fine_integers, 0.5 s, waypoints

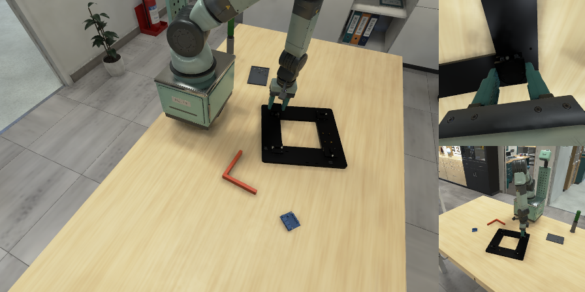R 295 118 58, -8 2 -100, -94 -33 7, 46. Camera 394 -654 743, -26 55 -79, 91 42 -1
29531,11796,5839,25372,-17973,-1115,4610

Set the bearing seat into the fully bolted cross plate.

29795,11701,5439,25323,-18042,-1079,3616
